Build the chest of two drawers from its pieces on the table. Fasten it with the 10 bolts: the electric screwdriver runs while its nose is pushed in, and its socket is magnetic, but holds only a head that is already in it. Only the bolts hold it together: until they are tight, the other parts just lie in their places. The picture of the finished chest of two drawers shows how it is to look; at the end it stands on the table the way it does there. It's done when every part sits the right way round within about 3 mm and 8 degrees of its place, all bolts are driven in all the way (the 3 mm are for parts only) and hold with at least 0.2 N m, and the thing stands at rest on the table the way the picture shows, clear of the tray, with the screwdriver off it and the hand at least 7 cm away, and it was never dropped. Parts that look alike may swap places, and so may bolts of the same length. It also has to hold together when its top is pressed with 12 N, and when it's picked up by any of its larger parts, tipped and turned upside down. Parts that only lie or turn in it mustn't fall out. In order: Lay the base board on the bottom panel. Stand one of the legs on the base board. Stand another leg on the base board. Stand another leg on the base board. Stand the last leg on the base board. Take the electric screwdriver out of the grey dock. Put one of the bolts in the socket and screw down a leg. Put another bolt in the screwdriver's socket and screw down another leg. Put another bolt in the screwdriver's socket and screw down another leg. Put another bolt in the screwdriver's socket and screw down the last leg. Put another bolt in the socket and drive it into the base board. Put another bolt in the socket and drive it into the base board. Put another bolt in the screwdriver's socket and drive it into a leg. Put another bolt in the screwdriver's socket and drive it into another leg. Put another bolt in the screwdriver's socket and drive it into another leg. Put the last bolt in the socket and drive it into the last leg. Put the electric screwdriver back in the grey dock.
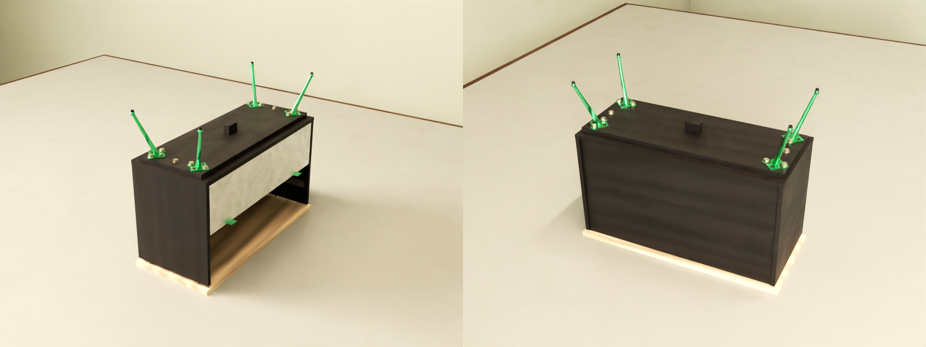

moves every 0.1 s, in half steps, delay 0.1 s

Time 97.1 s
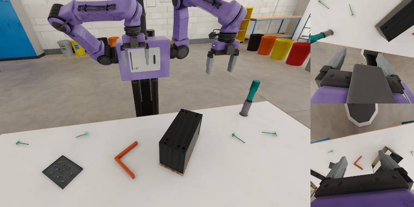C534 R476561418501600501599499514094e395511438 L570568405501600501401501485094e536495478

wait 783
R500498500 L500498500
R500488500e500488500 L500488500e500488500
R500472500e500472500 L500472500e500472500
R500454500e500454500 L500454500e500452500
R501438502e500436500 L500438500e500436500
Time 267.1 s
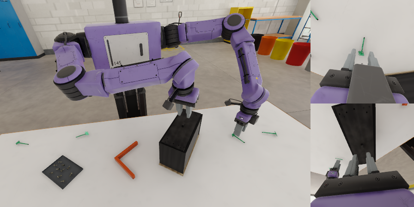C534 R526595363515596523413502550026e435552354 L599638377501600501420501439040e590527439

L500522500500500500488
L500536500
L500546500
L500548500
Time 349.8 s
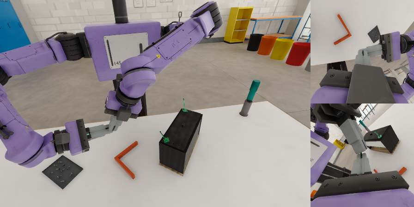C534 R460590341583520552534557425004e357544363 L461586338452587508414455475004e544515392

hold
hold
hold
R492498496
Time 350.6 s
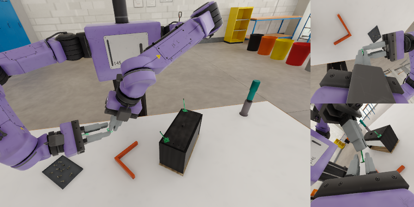C534 R456589339582520553534557425020e357544364 L461586338452587508414455475004e544515392

R407544502484500514500 L526482497507488489500
R398566524476500521500 L553470494512476479500e499462515
R394580542473498527500 L583458489516464467500
R392582554472498527500 L603454486519454459500
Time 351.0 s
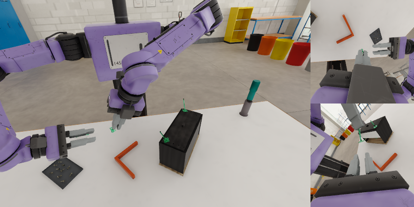C534 R442596339581531550529553420020e351542369 L465583338457590508414461467004e544513393

R390582561470498528500 L620458484524448453500
R390580565470496528500 L626468484526444448500e472450516
R391578569470496528500 L633482486528444447500
R392576573469494526500 L636498487527442446500
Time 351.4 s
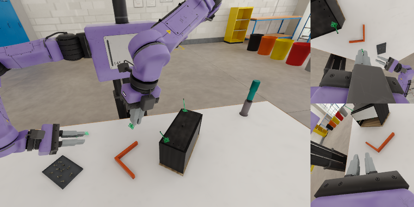C534 R425609348574550544523543413020e341542382 L483578335477597510420488441004e541503397

R392572579469492526500 L636514489525442446500
R395568587469492526500 L633532492525442446500
R399564592467490527500 L631550493525444446500e465538472
R404558598465490527504e478476629 L623566494525446451500
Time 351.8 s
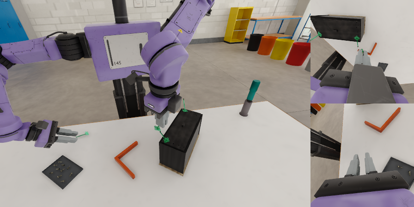C534 R408621361565567536520531407020e334541399 L504580333500598521443517420004e536501396

R413554601461486527500 L606576494520454456500
R425548604457486528516 L581578494516466467500
R441542606453484528500 L550574497510480480500
R462540595456486526500 L525560499
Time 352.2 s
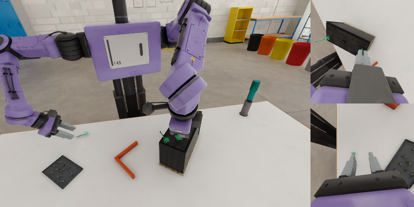C534 R394629376552582524523514404039e332537420 L520592332515593534470537412004e532510391

R486544569468488518500 L509538501501496496500
R505542538 L503520501
R510532516
hold
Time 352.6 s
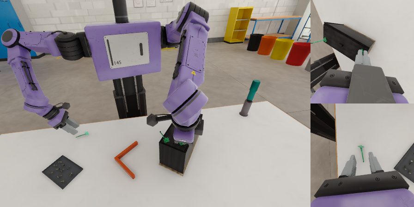C534 R392636387543589512528500404039e334532435 L522598332516592535473538412004e531516389

hold
hold
hold
L500500500
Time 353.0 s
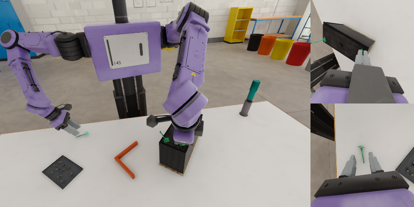C534 R392637388543590512528500404039e333533434 L522598332516592535473538412004e531516389

hold
hold
hold
hold
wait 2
